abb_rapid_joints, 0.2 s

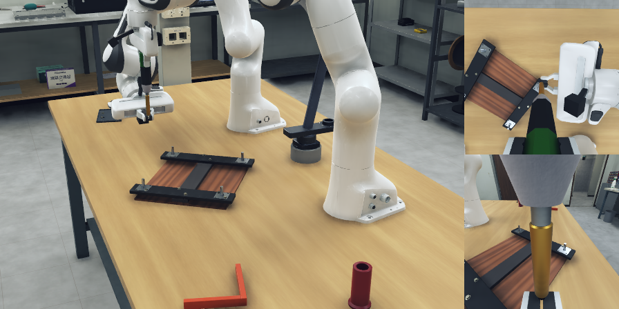R joints -37 21 39 142 80 66 23, 479 -163 159, 0 97 -22, 100 0 0, 3. L joints 31 21 23 91 -10 69 57, 480 -153 342, 2 0 -100, 1 -100 0, 30. Camera 908 1616 789, -34 -86 -39, -93 38 -1
T_ROB_R: MoveAbsJ [-36.9,21.4,39.1,142.0,80.3,65.8,23.1], vmax, fine, tool0;
T_ROB_R: g_MoveTo 2.8;
T_ROB_L: MoveAbsJ [31.2,21.0,23.5,90.9,-9.9,69.2,56.9], vmax, fine, tool0;
T_ROB_L: g_MoveTo 29.6;

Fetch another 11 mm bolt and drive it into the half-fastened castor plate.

T_ROB_R: MoveAbsJ [-37.0,21.3,39.2,142.0,80.2,66.1,23.2], vmax, fine, tool0;
T_ROB_R: g_MoveTo 0.2;
T_ROB_L: MoveAbsJ [31.2,20.8,23.5,91.3,-9.8,68.7,56.9], vmax, fine, tool0;
T_ROB_L: g_MoveTo 0.2;
